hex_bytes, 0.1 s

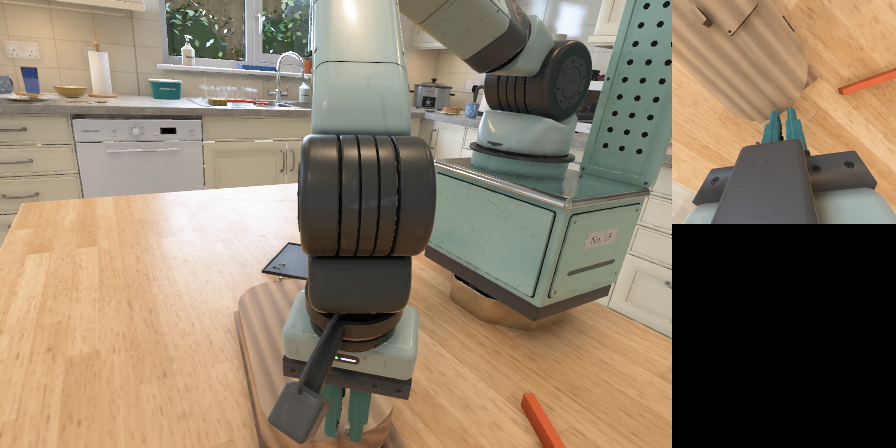R 28 286 281, 3 98 21, 98 1 -19, 10. Camera 370, 2 35 94, 100 -7 0

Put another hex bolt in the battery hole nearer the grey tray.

84377C79B87D7197FFB25
